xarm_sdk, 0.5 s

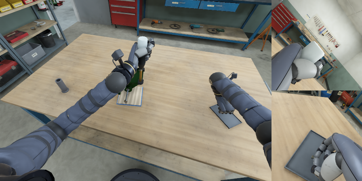R 551 -452 25, 14 -19 -97, -84 -54 -2, 0, tips 18 38 106, 19 51 108, 6 45 63, -10 43 56, -22 41 51. L 578 -19 382, 42 -90 8, -89 -43 -15, 0, tips 37 -65 102, 19 -34 73, 5 -33 72, -9 -28 69, -21 -28 68. Base. Head 7 50. Camera 127 10 638, 64 8 -77, 12 -99 0
right.set_servo_cartesian([551.4, -452.0, 25.4, -179.0, -13.9, -57.4])
right.set_gripper_position(0)
right.move_thumb(18.0, 37.6, 106.2)
right.move_index(19.2, 50.8, 108.0)
right.move_middle(6.4, 45.3, 62.7)
right.move_ring(-9.7, 42.6, 55.9)
right.move_little(-21.6, 41.4, 51.0)
left.set_servo_cartesian([577.5, -18.8, 382.5, -63.1, -80.2, 178.4])
left.set_gripper_position(0)
left.move_thumb(36.7, -65.1, 102.0)
left.move_index(19.5, -34.3, 72.9)
left.move_middle(5.5, -32.8, 72.5)
left.move_ring(-8.8, -28.3, 69.0)
left.move_little(-20.9, -27.7, 67.7)
base.move(0.0, 0.0, 0.0)
head.move(7.0, 50.0)

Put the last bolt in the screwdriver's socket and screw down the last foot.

right.set_servo_cartesian([541.0, -407.4, 42.4, -164.7, -13.0, -46.2])
right.move_thumb(19.9, 52.5, 97.3)
right.move_index(22.2, 36.8, 98.0)
right.move_middle(6.3, 44.6, 63.0)
right.move_ring(-9.9, 42.0, 56.1)
right.move_little(-20.9, 41.3, 51.3)
left.set_servo_cartesian([575.9, -20.2, 413.8, -63.8, -80.2, 178.5])
left.move_thumb(34.2, -73.9, 96.2)
left.move_index(21.6, -44.3, 53.0)
left.move_middle(5.4, -44.8, 55.5)
left.move_ring(-10.1, -42.3, 51.5)
left.move_little(-22.1, -40.8, 45.8)
